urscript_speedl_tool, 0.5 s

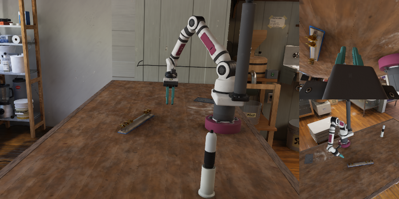R 120 394 1464, -5 84 -54, 100 3 -5, 16. Camera 470, 1 25 97, 100 -2 0

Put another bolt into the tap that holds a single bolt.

speedl(in_tool([0.168, 0.154, -0.086, -0.37, 0.68, -0.93]), a=5)
rq_move(203)
